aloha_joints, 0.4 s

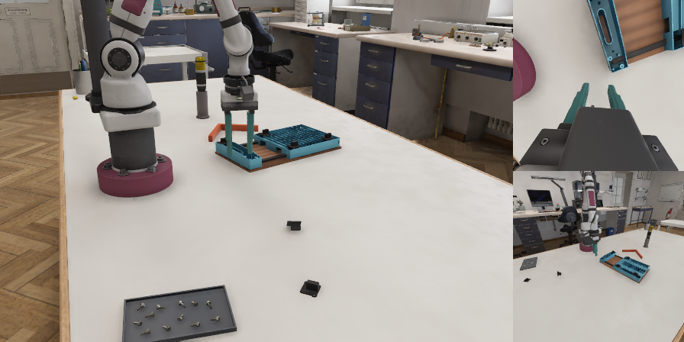R joints 16 17 142 -2 24 -103, 237 -63 833, 0 3 -100, 97 -23 0, 36. Camera -107 -1009 1186, 35 86 -38, 93 -38 0
[0.283, 0.305, 2.478, -0.040, 0.418, -1.796, 0.45]

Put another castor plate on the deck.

[0.631, 0.375, 2.353, -0.116, 0.474, -1.862, 0.50]
